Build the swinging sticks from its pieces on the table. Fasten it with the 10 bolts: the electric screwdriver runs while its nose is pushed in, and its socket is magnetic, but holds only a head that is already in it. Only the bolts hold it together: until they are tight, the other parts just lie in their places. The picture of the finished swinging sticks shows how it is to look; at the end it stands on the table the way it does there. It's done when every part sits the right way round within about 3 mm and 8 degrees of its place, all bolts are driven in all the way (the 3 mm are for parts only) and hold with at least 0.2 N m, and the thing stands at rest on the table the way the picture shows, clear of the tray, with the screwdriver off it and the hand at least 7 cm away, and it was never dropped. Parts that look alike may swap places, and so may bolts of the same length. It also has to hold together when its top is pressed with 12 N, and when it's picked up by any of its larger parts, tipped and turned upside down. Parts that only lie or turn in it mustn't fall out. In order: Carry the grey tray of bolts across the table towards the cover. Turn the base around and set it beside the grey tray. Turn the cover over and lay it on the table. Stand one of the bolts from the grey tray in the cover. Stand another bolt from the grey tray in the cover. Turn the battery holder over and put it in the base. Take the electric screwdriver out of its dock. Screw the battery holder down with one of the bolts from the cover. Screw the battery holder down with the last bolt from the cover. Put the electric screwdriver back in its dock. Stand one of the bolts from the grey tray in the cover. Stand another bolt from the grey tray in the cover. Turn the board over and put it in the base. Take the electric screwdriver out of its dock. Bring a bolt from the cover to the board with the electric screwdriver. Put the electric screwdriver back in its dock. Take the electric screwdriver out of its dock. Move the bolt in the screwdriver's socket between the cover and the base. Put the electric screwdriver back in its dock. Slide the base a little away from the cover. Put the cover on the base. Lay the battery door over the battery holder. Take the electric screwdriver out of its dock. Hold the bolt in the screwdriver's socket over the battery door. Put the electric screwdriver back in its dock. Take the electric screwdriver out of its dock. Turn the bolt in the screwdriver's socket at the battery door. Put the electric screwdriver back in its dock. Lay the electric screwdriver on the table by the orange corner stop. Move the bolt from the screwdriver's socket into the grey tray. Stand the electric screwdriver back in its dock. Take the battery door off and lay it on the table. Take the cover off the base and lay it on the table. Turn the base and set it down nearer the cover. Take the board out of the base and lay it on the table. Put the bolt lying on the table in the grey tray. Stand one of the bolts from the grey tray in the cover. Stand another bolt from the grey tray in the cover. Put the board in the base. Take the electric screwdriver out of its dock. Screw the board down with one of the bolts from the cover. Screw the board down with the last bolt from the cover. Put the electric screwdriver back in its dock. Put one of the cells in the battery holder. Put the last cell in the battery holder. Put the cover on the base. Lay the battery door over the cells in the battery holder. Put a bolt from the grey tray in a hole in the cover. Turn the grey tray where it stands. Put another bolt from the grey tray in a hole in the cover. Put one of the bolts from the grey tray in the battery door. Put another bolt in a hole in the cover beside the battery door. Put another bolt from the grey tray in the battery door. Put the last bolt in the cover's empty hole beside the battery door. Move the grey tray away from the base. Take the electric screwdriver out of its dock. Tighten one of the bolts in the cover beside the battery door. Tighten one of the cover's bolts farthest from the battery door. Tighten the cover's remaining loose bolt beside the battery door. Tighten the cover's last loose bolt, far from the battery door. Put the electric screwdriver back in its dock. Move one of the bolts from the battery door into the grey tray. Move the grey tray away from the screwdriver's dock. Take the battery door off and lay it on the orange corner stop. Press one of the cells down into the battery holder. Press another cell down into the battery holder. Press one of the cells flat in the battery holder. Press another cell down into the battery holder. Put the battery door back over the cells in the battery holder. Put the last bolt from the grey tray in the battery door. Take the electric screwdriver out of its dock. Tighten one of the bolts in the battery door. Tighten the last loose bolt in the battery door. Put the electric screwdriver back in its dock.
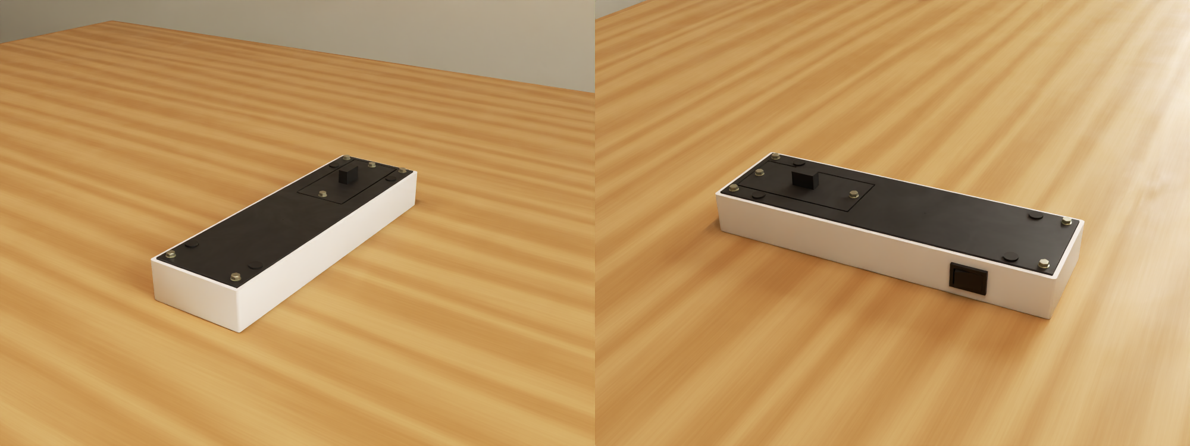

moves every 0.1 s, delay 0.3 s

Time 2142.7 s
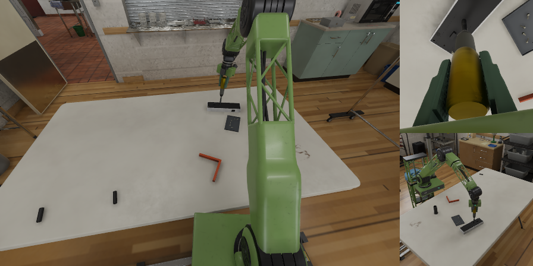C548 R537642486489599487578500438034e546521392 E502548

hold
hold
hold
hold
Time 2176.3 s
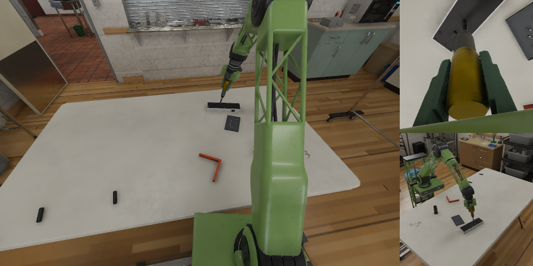C548 R540642480480598500577516438034e551513385 E502548

hold
R500498499
hold
hold
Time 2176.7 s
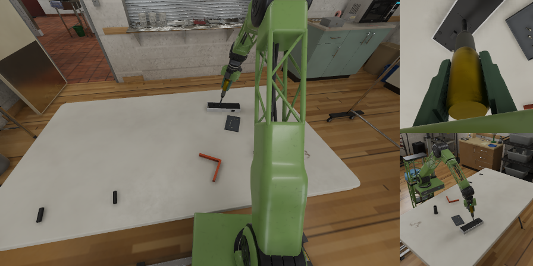C548 R540642480480598500577516438034e551513385 E502548

hold
hold
R500499500
hold
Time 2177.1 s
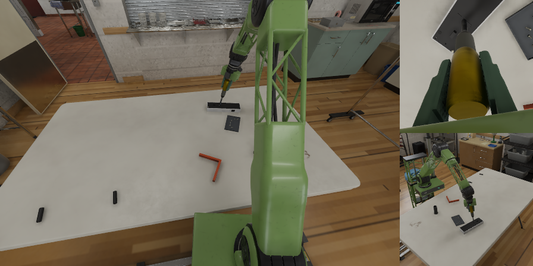C548 R540642480480598500577516438034e551512384 E502548

hold
hold
hold
hold
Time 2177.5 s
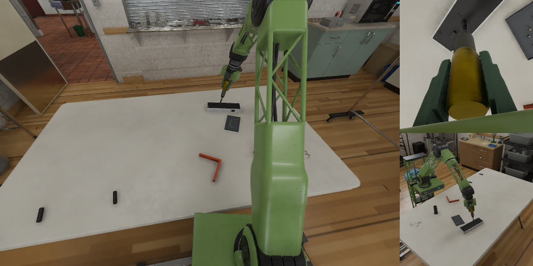C548 R540642480480598500577516438034e551513384 E502548

hold
hold
hold
hold
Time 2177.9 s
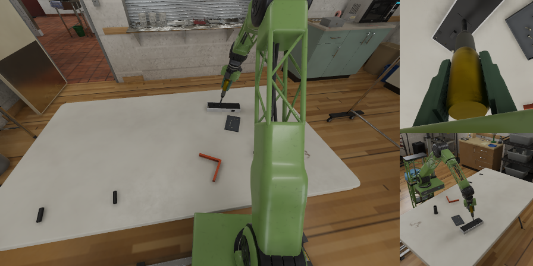C548 R540642480480598500577516438034e551513385 E502548

hold
hold
hold
hold
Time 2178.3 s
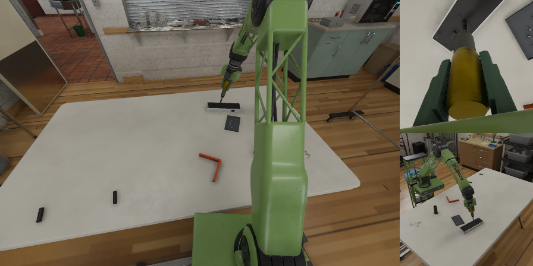C548 R540642480480598500577516438034e551513385 E502548

hold
R500500500
hold
R500500500
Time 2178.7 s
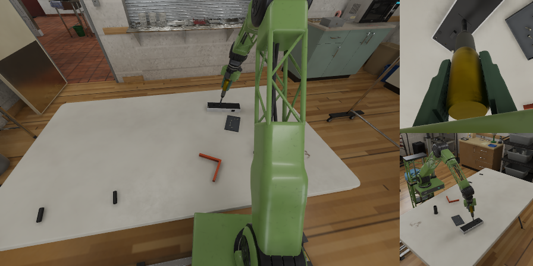C548 R540642480480598500577516438034e551513385 E502548

hold
hold
hold
hold
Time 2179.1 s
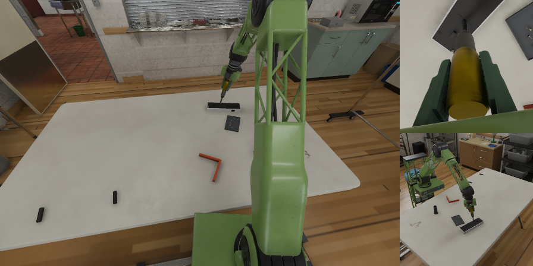C548 R540642480480598500577516438034e551513385 E502548

hold
hold
hold
hold
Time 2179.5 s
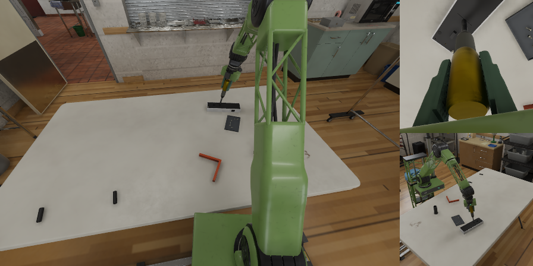C548 R540642480480598500577516438034e551513385 E502548

hold
hold
hold
hold
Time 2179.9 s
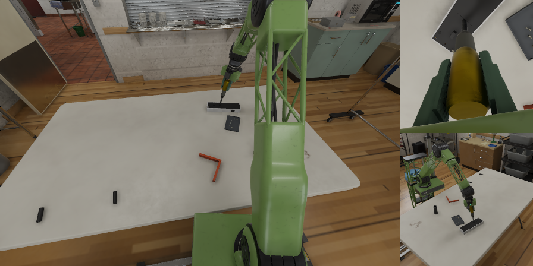C548 R540642480480598500577516438034e551513385 E502548

hold
R500500500
hold
R500500500500500501500
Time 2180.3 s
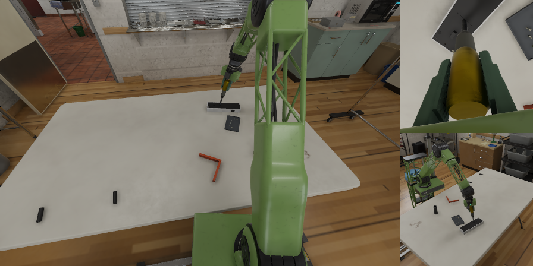C548 R540642480479598500577516438034e551513385 E502548

hold
hold
hold
hold
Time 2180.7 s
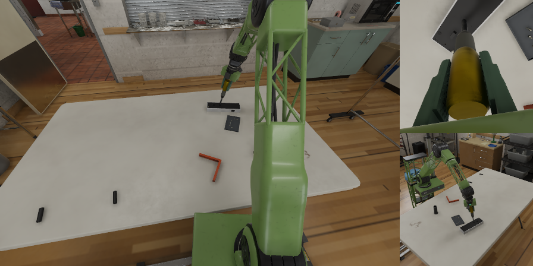C548 R540642480479598500577517438034e551513385 E502548

hold
hold
hold
hold
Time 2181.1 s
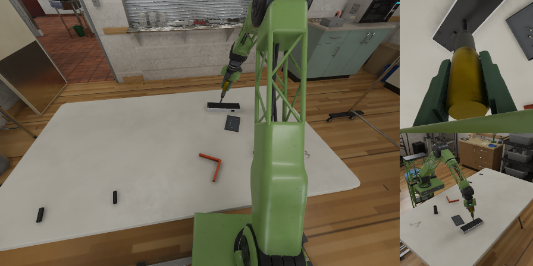C548 R540642480479598501577517438034e551513385 E502548

hold
hold
hold
hold
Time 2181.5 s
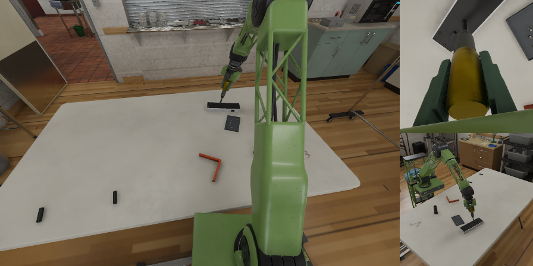C548 R540642480479598500577517438034e551513385 E502548

hold
hold
hold
hold
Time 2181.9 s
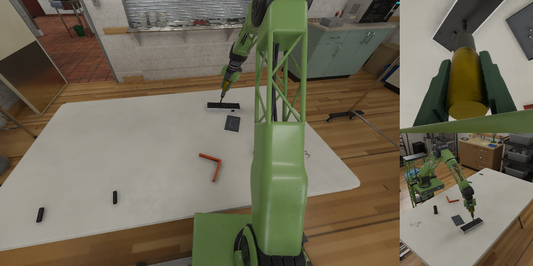C548 R540642480479598501577517438034e551513385 E502548

hold
hold
hold
hold
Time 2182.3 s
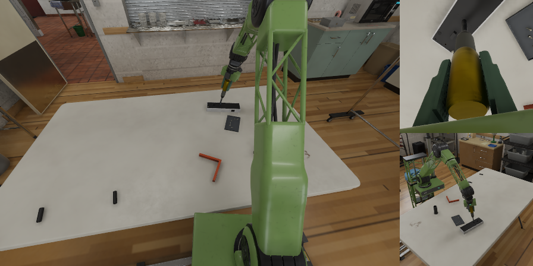C548 R540642480479598500577517438034e551513385 E502548

hold
hold
R501500500
R501500499
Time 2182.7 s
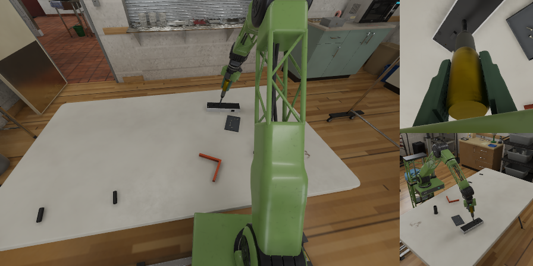C548 R540642480479598501576517438034e551513385 E502548

hold
hold
hold
R501499499
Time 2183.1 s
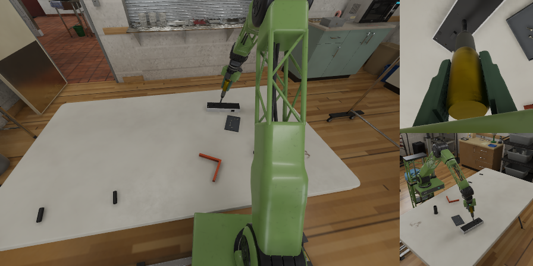C548 R540642480478598501576517438034e552513385 E502548

hold
hold
hold
hold
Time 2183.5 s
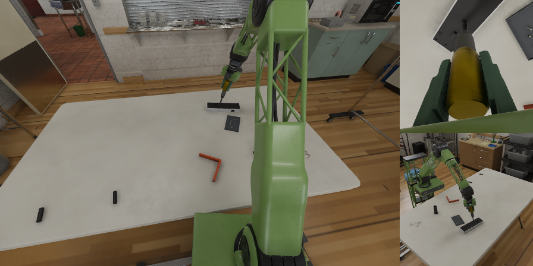C548 R540642480478598501576517438034e552513385 E502548

hold
hold
hold
hold
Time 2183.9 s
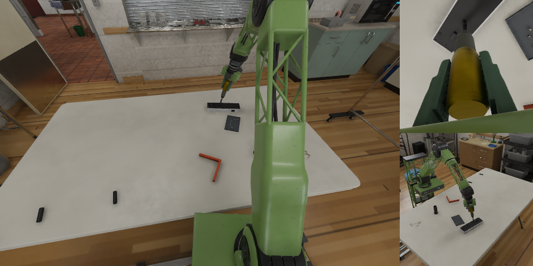C548 R541642480479598500577517438034e552513385 E502548

hold
R500500500500500500500
hold
hold
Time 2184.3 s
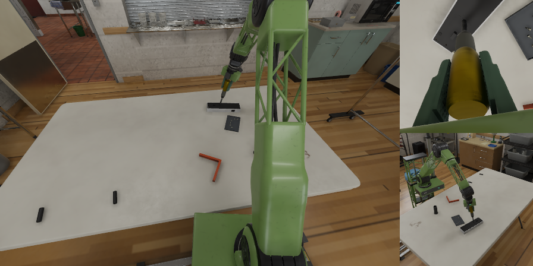C548 R541642480479598500577517438034e551513385 E502548

hold
hold
hold
hold
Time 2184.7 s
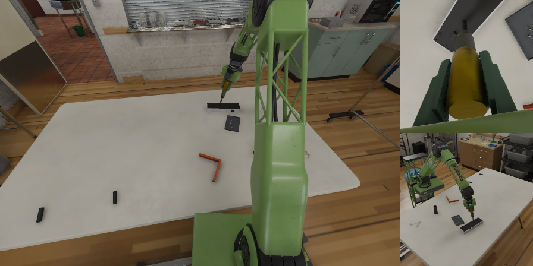C548 R541642480479598500577517438034e552513385 E502548

hold
hold
hold
R500501500
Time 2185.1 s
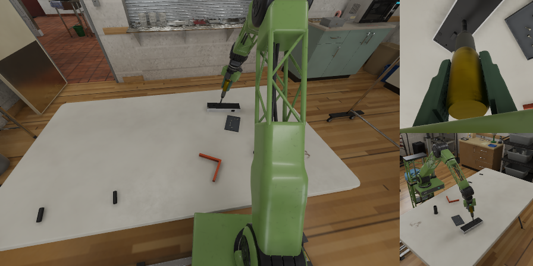C548 R541642480479598500577517438034e552513385 E502548

R500500500
hold
hold
hold
